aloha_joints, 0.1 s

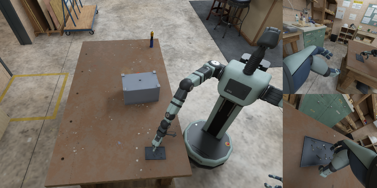R joints 99 11 11 60 3 -2 -17, 671 -241 44, 0 0 -100, 100 3 0, 41, tips 12 2 100, 13 75 99, 5 36 62, -8 34 56. L joints 128 58 3 72 -45 -44 4, 544 362 279, -5 -86 -50, -100 5 2, 46, tips 13 -9 105, 20 -68 105, 5 -68 105, -9 -34 55. Torso joints 742. Base. Camera 1173 34 1251, -51 -43 -75, -65 76 0
[2.231, 1.014, 0.047, 1.261, -0.791, -0.768, 0.076, 0.57, 0.013, -0.009, 0.105, 0.020, -0.068, 0.105, 0.005, -0.068, 0.105, -0.009, -0.034, 0.055, 1.722, 0.193, 0.189, 1.047, 0.057, -0.041, -0.292, 0.51, 0.012, 0.002, 0.100, 0.013, 0.075, 0.099, 0.005, 0.036, 0.062, -0.008, 0.034, 0.056, 0.742, 0.000, 0.000, 0.000]

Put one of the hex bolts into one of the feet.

[2.231, 1.014, 0.047, 1.261, -0.791, -0.768, 0.076, 0.58, 0.013, -0.010, 0.105, 0.020, -0.068, 0.105, 0.005, -0.068, 0.105, -0.009, -0.034, 0.056, 1.722, 0.193, 0.189, 1.047, 0.056, -0.041, -0.292, 0.35, 0.013, 0.013, 0.090, 0.014, 0.065, 0.091, 0.005, 0.036, 0.062, -0.008, 0.034, 0.056, 0.742, 0.000, 0.000, 0.000]
